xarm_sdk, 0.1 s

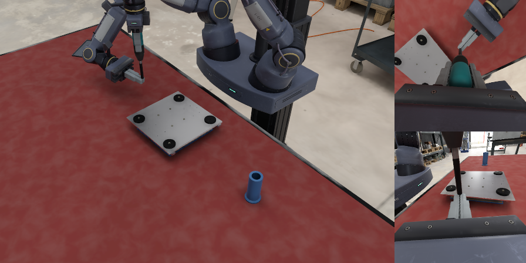R 481 -117 95, -34 93 -16, 94 35 0, 1. L 477 -107 241, 0 0 -100, -58 -81 0, 35. Base. Camera 1029 912 872, -46 -58 -67, -79 62 0
right.set_servo_cartesian([481.3, -117.4, 95.3, -179.6, -80.9, 109.9])
right.set_gripper_position(6)
left.set_servo_cartesian([477.1, -107.0, 240.5, -180.0, 0.2, -35.7])
left.set_gripper_position(269)
base.move(0.0, 0.0, 0.0)

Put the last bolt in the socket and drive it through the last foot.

right.set_servo_cartesian([481.5, -117.6, 95.3, -181.0, -80.6, 111.3])
right.set_gripper_position(91)
left.set_servo_cartesian([477.1, -106.8, 241.7, -180.0, 0.3, -35.7])
left.set_gripper_position(8)
base.move(0.0, -0.1, 0.0)
